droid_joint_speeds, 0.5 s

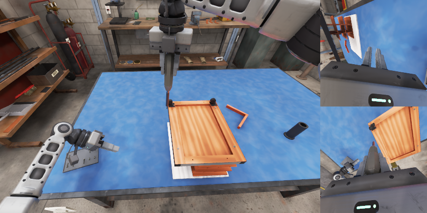R joints 103 12 -88 70 -79 99 -109, 501 -30 1153, 0 0 -100, -21 -98 0, 29. L joints 5 25 0 87 75 -92 -10, 384 197 839, 0 -78 -63, 20 62 -76, 12. Torso joints 490. Base. Head 0 45. Camera 122 0 1366, 71 0 -71, 0 -100 0

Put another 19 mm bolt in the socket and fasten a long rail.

[-0.02, -0.02, -0.02, -0.31, -0.05, 0.02, -0.29, 1.00, -0.03, 0.30, -0.15, 0.23, -0.15, 0.07, -1.11, 0.89, 0.000, 0.000, 0.000, 0.000, 0.00, 0.00]
